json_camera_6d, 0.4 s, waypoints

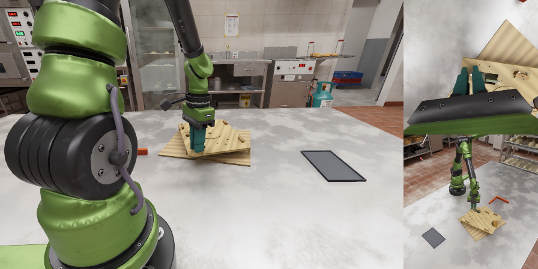R -13 34 548, -3 92 40, -53 -35 77, 13. Camera 314, -1 -90 -43
{"arm": {"position": [-0.013, 0.034, 0.548], "rotation": [-0.845, 0.189, -0.500, -0.534, -0.351, 0.769], "gripper": 0.013}}

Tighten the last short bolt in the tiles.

{"arm": {"position": [-0.013, 0.035, 0.546], "rotation": [-0.644, 0.285, -0.710, -0.765, -0.265, 0.587], "gripper": 0.013}}
